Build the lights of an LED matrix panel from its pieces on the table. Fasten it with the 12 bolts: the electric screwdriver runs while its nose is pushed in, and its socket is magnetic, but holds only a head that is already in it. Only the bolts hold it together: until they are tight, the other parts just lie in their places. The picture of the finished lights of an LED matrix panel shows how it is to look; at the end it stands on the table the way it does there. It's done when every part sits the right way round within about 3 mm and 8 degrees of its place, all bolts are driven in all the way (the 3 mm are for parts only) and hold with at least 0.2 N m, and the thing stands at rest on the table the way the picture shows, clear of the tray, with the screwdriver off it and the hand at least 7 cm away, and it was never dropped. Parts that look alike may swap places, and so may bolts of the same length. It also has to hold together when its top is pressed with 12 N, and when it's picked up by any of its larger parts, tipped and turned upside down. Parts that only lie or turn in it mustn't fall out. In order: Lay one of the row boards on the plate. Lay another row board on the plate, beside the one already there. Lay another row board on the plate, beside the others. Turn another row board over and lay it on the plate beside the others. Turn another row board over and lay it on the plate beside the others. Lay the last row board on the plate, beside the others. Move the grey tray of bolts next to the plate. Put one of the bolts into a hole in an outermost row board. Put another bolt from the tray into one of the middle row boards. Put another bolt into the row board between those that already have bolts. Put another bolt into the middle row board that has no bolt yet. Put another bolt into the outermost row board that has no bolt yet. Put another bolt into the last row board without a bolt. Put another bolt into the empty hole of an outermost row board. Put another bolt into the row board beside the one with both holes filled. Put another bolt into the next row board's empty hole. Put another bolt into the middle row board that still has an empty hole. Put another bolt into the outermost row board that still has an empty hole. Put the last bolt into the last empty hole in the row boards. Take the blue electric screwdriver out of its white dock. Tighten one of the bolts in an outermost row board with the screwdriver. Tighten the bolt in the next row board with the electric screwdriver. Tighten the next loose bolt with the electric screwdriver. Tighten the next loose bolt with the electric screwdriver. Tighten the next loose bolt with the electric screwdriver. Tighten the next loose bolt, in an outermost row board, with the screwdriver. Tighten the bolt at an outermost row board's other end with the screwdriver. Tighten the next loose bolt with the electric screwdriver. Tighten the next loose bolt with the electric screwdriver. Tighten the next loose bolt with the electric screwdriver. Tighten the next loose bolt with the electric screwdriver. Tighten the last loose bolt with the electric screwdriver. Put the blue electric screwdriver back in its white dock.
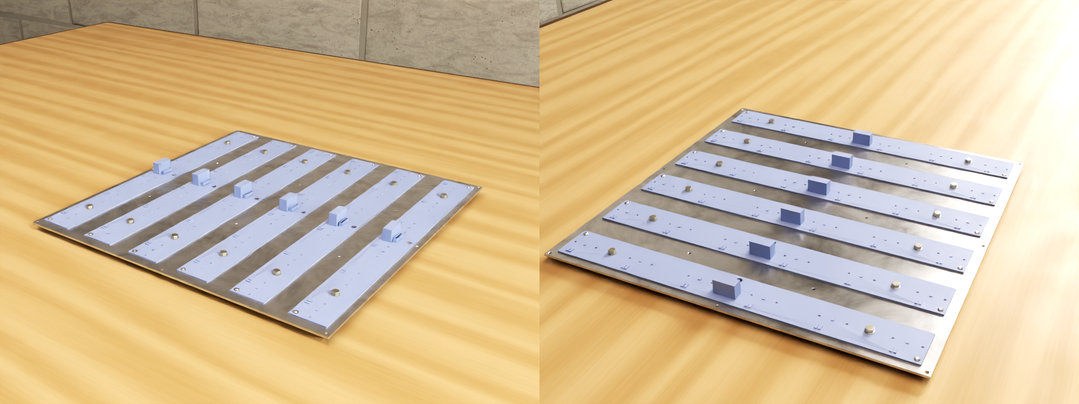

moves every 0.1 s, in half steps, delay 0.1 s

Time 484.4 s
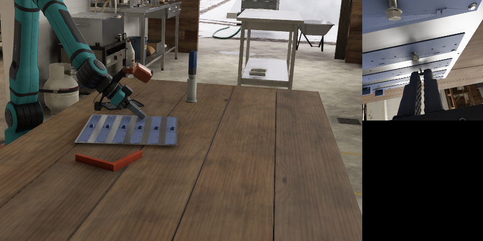C517 R471625662576565506493500600006

hold
hold
hold
hold
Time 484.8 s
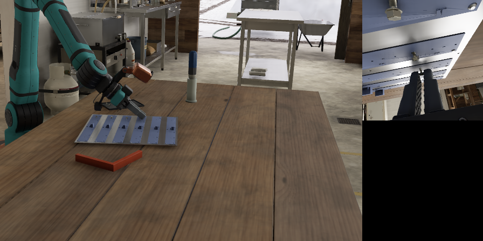C517 R471625662576565506493500600006

hold
hold
hold
hold
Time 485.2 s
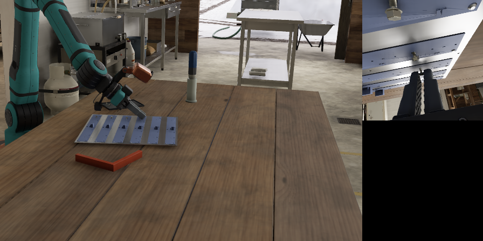C517 R471625662576565506493500600006

hold
hold
hold
hold
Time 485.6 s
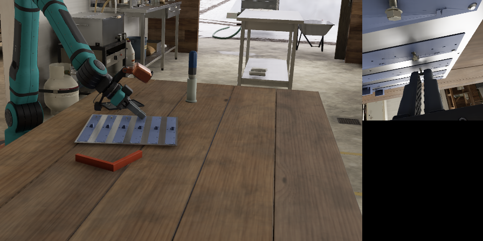C517 R471625662576565506493500600006

hold
hold
hold
hold
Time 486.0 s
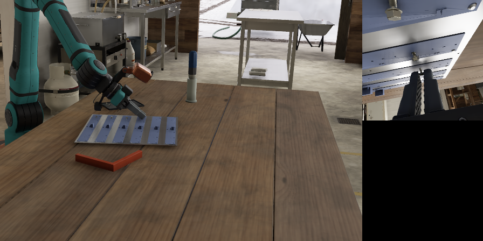C517 R471625662576565506493500600006

hold
hold
hold
hold
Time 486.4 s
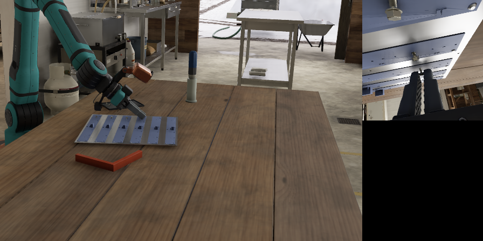C517 R471625662576565506493500600006

hold
R497500501500500500509
hold
R497498501500500500515
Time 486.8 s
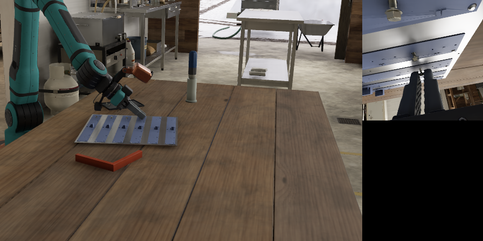C517 R471625662576565506493499600007

R497494501500500500505
R497480501
R497460501
R498446506499498502500
